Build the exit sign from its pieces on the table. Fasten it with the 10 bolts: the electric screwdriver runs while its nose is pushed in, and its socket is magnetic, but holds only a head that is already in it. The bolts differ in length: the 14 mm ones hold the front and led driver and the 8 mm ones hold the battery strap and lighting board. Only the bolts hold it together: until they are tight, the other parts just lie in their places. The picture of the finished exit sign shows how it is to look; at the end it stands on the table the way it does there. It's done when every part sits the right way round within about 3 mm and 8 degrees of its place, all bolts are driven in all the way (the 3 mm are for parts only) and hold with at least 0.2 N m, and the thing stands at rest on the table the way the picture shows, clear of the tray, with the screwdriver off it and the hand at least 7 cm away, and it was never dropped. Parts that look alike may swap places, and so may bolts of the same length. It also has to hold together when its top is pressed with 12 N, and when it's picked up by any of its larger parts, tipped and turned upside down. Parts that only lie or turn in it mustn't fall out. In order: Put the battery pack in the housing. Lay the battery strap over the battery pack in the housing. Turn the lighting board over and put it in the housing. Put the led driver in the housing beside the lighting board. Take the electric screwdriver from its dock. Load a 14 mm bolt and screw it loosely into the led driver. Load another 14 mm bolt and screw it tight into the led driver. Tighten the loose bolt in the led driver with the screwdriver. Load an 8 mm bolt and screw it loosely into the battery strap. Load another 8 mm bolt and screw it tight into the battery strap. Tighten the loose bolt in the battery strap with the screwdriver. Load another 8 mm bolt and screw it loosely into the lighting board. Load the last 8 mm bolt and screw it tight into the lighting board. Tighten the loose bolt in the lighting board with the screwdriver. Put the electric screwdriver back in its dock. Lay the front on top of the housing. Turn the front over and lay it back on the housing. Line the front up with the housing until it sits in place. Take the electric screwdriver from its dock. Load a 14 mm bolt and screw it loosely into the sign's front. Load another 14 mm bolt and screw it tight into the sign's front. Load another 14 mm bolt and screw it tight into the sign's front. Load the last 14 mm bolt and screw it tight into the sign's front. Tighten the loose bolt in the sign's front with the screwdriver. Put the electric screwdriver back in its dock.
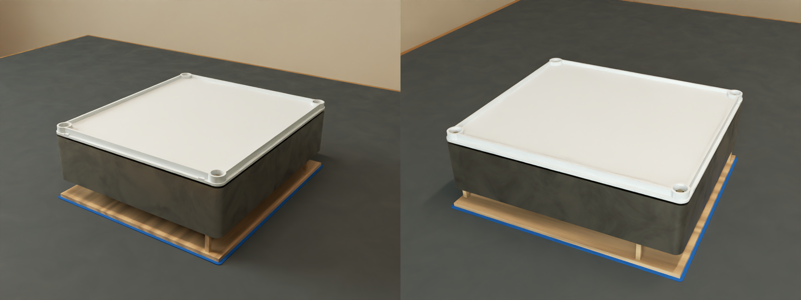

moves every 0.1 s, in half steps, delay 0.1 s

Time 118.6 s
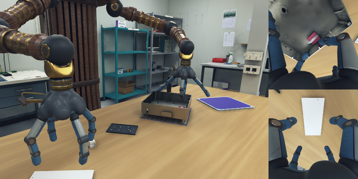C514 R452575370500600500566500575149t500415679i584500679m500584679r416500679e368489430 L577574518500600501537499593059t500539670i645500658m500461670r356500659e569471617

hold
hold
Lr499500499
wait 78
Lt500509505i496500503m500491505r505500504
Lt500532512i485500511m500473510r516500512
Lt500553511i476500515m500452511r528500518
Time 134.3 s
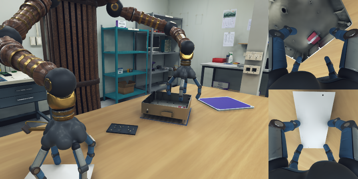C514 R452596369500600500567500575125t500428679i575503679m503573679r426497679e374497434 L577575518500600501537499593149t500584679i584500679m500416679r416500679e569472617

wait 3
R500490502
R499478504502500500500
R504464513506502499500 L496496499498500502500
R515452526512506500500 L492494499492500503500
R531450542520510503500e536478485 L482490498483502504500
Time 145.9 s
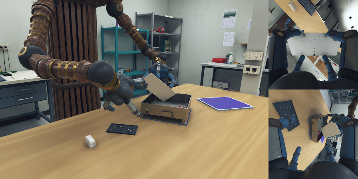C514 R494560447527555579580441513163t500409679i591500679m500591678r409500679e390516450 L536557501484551415509586550125t500575679i573505679m496430679r427497679e527515664

R452514482461480489500 L521512525536482503500
R454512482463478491500 L521514525536482505500
R454510482462476495500e465488489 L521518523534482504500
R456512482464474497500 L521520525534482502500
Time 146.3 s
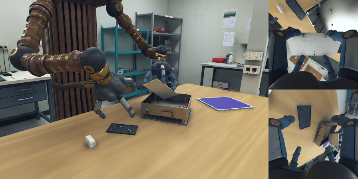C514 R484564442522574564570443542163t500409679i591500679m500591678r409500679e380517451 L541561507493571430498570571125t500575679i573505679m496430679r427497679e529515661

R456514480466474498500 L519516527536484503500
R456516484466472500500 L519514525536484505500
R455514486466470500500 L521516523536482505500
R455512486467470502500 L521516523536482503500
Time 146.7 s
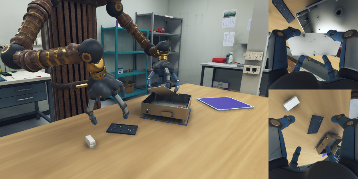C514 R474568437512589545557457570163t500409679i591500679m500591678r409500679e372515449 L547566513499586450485550585125t500575679i573505679m496430679r427497679e535513654

R454512484467472504500e468482486 L519516525536484503500
R456512484467470502500 L521518527536484505500
R456512484467470502500 L521520525536484505500
R457512486467472502500 L521524525534484504500
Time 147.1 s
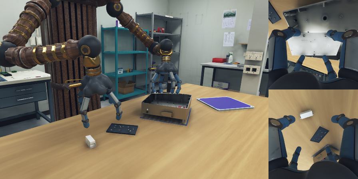C514 R464571432504597523539478589163t500409679i591500679m500591678r409500679e363512447 L552570520501597474472525593125t500575679i573505679m496430679r428497679e543509644

R460510485469474502500 L521530525532484502500
R467506488475478503500 L517540522528486502500
R477504493484484502500 L510550517522490503500
R488502498490492501500 L505554511512494502500
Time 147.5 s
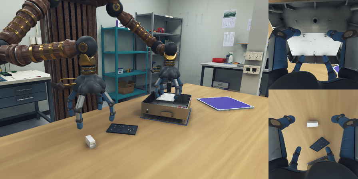C514 R456574428500600502521498598163t500409679i591500679m500591678r409500679e354510447 L556578525500600496461504592125t500575679i573505679m496430679r428497679e548507633

L501552506
L499542504502500498500
L497526504
L498512502
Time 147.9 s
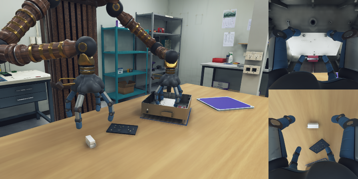C514 R455574428500600499520501598163t500409679i591500679m500591678r409500679e353509447 L557589526500600501460499592125t500575679i573505679m496430679r428497679e546510630

hold
hold
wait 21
L498500500
L497504496
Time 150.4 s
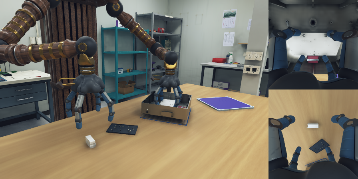C514 R455574428500600500520500598163t500409679i591500679m500591678r409500679e353509447 L557590526500600500460500592125t500575679i573505679m496430679r428497679e546511630

L497506496
L499508496500498500500
L500508498e503498492
L500506500
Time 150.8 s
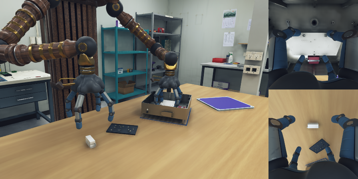C514 R455574428500600500520500598163t500409679i591500679m500591678r409500679e353509447 L557592525500600501459500591125t500575679i573505679m496430679r428497679e546511629

L500504500
L498504500
hold
L500502502
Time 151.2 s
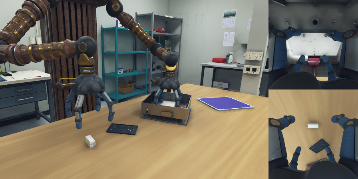C514 R455574428500600500520500598163t500409679i591500679m500591678r409500679e353509447 L557593525500600500459500591124t500575679i573505679m495431679r428497679e546511628

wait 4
Lt500496500i488496499m504509499r508503499
Lt500501500i497496500m504500500r500503500
Lt500507500i507496500m504489500r491503500
Lt500510500i512496500m504485500r488503500
Li513496500m504484500r488501500
L498500502i510497500
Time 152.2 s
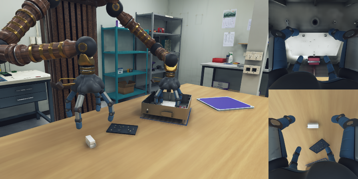C514 R455574428500600500520500598163t500409679i591500679m500591678r409500679e353509447 L557593525500600500459500591143t500582679i580502679m499420679r419500679e546511628

Lm501497500r498500500
Li500499500
Li498501500
L499496504i498501500
L499492504
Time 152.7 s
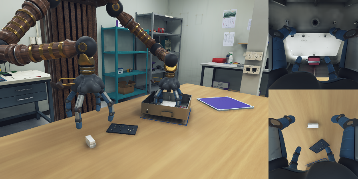C514 R455574428500600500520500598163t500409679i591500679m500591678r409500679e353509447 L557593525500600500459500591151t500585679i586499679m500414679r415500679e546511628

L500486502
L498474500
L496458499
L498446502
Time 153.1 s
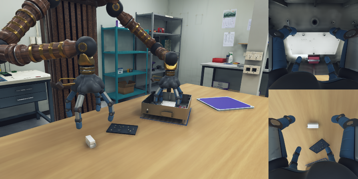C514 R455574428500600500520500598163t500409679i591500679m500591678r409500679e353509447 L557590525500600500459500591151t500585679i585500679m500414679r415500679e546510629

L500438500
L500442500e519476494
L500458500
L500476500
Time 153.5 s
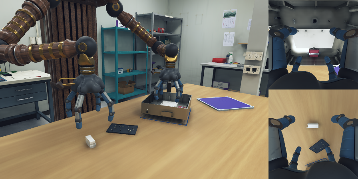C514 R455574428500600500520500598163t500409679i591500679m500591678r409500679e353509447 L557578525500600500459500591151t500585679i585500679m500414679r415500679e549506629

hold
L500496502
hold
hold
hold
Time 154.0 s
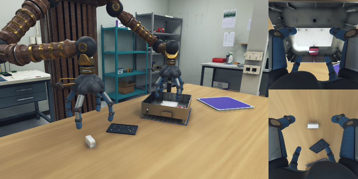C514 R455574428500600500520500598163t500409679i591500679m500591678r409500679e353509447 L557575525500600500459500591151t500585679i585500679m500414679r415500679e550505629

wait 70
Lt500503501i508500500m500498501r492500500
Lt500511502i528500497m500490501r473500496
Lt500518501i542500491m500482500r458500490
Lt500517500i542500486m500480499r458500486
Lt500513499i533500482r464500482
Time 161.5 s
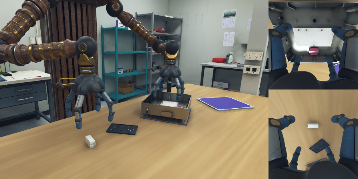C514 R455574428500600500520500598163t500409679i591500679m500591678r409500679e353509447 L557575525500600500459500591172t500596680i611500677m500405680r390500677e550505629

Lt500507499i520500486r479500486
Lt500504499i511500491
hold
hold
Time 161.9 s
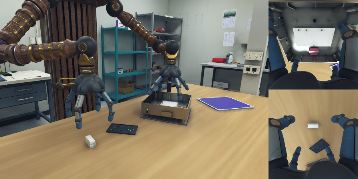C514 R455574428500600500520500598163t500409679i591500679m500591678r409500679e353509447 L557575525500600500459500591196t500609679i644500659m500391679r356500659e550505629

Rt500499500m500498500 Lt500499500m500501500
R498508502t500505500i494500500m500493500r506500500 Lt500493500m500507500
R496522501t500511500i488500500m500487500r512500500 Lt500488500m500512500
R496542499t500511500i488500500m500487501r512500500 Lt500489500m500512500
